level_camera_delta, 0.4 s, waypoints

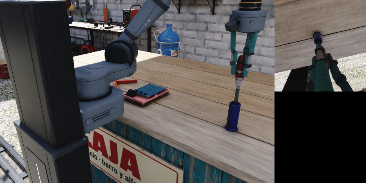R 352 251 773, 2 100 1, 98 -1 -22, 30. Base. Camera 1242, -1 38 92, 100 2 0

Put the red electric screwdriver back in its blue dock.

R499546500501500500471 B500500500
